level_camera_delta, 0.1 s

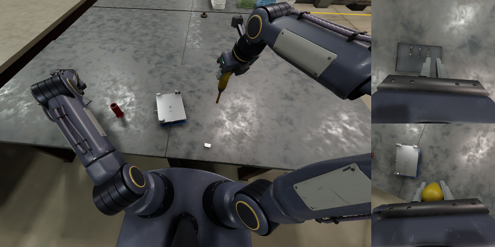R 146 351 425, -16 91 37, 92 0 38, 34. L -653 631 570, -46 85 25, 48 0 88, 13. Base. Camera 692, 0 86 51, 100 0 0

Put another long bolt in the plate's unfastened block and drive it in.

R500499500500500500466 L474519497507504513500
